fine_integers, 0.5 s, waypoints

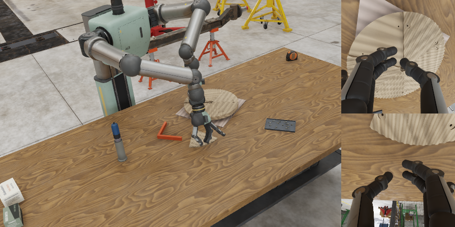R 692 -181 822, 28 -21 -94, 38 92 -9, 18, tips 0 -20 145, 23 16 147, 0 16 147, -23 98 133. L 461 101 862, -11 26 -96, -36 89 28, 5, tips 0 13 145, 23 -11 147, 0 -11 147, -23 -102 129. Base. Camera 1440 -1212 1801, -57 62 -53, 78 62 -11
69194,-18086,82249,5211,27691,-2196,1778,0,-1955,14492,2303,1639,14693,0,1594,14704,-2303,9770,13343,46079,10128,86175,5780,-29955,-4333,535,0,1251,14485,2303,-1094,14679,0,-1054,14653,-2303,-10237,12885,0,0,0

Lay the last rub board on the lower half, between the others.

71877,-21272,83084,-4819,28573,-3327,0,0,853,13280,2303,-667,13777,0,-552,13763,-2303,9670,13443,44858,2780,85163,10589,-27995,-4295,576,0,1311,14478,2303,-1135,14613,0,-1088,14666,-2303,-10160,12960,-3,0,1
